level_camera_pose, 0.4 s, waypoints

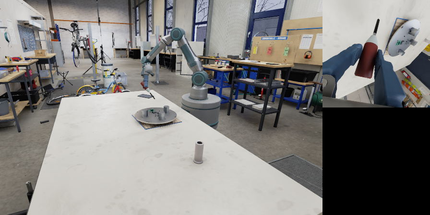R -133 362 1601, 2 82 -58, 29 -56 -78, 36. Base. Camera 530, 0 33 94, 100 -1 0
R467590650502582442529444422036 B500500500

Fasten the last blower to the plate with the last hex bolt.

R473584623508578438569451447027
